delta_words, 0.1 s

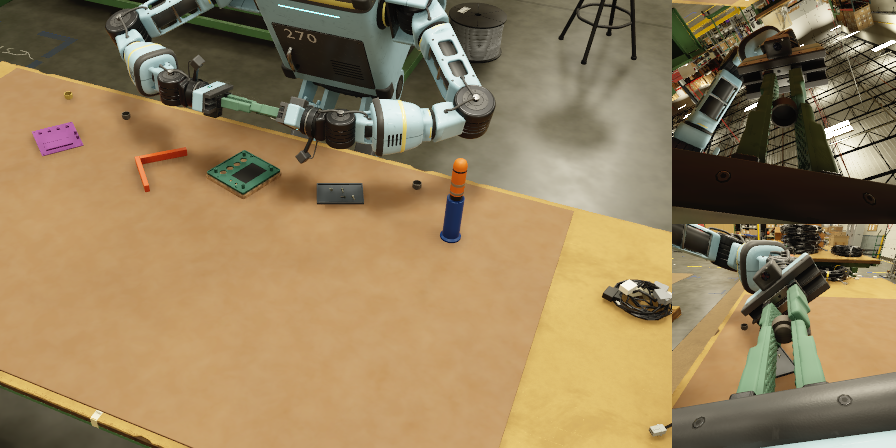R -190 959 1588, 92 0 -40, -38 -26 -89, 15. L -167 960 1577, -92 0 39, -30 -64 -71, 22. Base. Camera 1161, 1 64 77, 100 -2 0

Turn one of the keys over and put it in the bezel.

R down 1 tipaway 0 open 15 L right 0 tipaway 0 close 10
